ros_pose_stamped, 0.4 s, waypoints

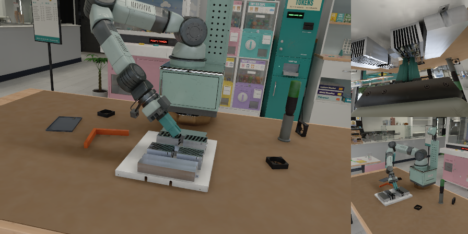R 362 3 78, 6 71 -70, -100 9 0, 6. Camera 1210 152 428, -93 -17 -33, -20 98 7
pose: {position: {x: 0.3616, y: 0.0027, z: 0.0776}, orientation: {x: -0.620, y: 0.683, z: 0.261, w: 0.284}}
gripper: {position: 0.0063}

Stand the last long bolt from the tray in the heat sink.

pose: {position: {x: 0.3615, y: 0.0032, z: 0.0773}, orientation: {x: -0.620, y: 0.683, z: 0.260, w: 0.283}}
gripper: {position: 0.0113}
